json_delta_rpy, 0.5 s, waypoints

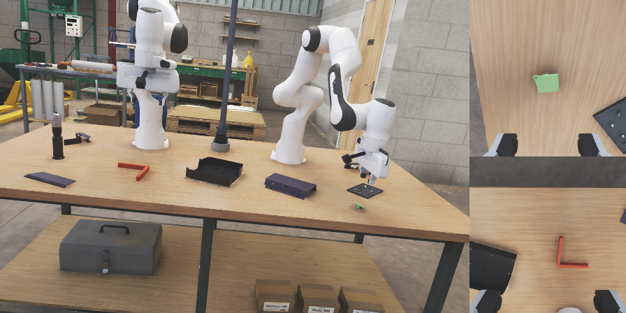R 625 -240 331, 0 0 -100, 0 -100 0, 80. L 582 563 124, 0 0 -100, -99 -10 0, 52. Camera 1781 46 527, -95 2 -30, -1 99 10

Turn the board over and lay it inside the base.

{"right": {"position": {"x": -0.1, "y": 0.0, "z": 0.0}}, "left": {"position": {"x": 0.2, "y": -2.8, "z": -107.6}, "rotation": {"roll": 0.3, "pitch": -0.5, "yaw": 6.7}}}
